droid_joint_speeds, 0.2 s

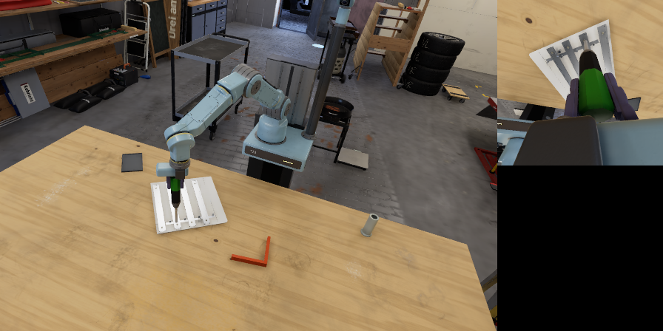R joints 9 53 -13 69 -7 70 -73, 681 -170 978, 1 0 -100, 51 -86 0, 33. Torso joints 574. Base. Camera 1406 258 1691, -79 -20 -58, -33 93 12

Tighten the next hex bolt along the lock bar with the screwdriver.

[-0.01, 0.00, 0.01, 0.06, 0.03, -0.07, 0.02, 1.00, 0.000, 0.000, 0.000, 0.00]
